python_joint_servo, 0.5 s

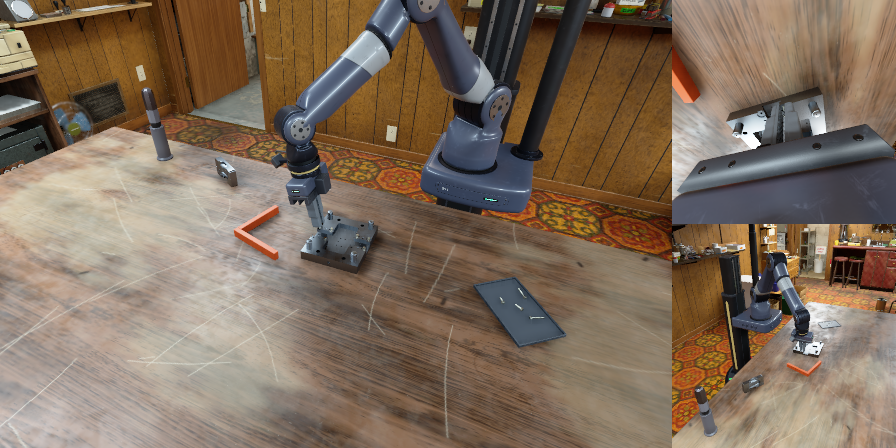R joints 36 52 73 10 63 46, 481 -265 800, -1 21 -98, -100 -3 1, 6. Torso joints 430. Base. Camera 1113 52 1318, -74 -32 -60, -41 91 2
arm.servo_j([0.635, 0.901, 1.275, 0.182, 1.107, 0.811])
arm.gripper.move(0.006)
torso.move(0.430)
base.move(0.000, 0.000, 0.000)

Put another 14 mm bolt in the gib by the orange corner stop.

arm.servo_j([0.674, 0.952, 1.204, 0.266, 1.215, 0.743])
arm.gripper.move(0.000)
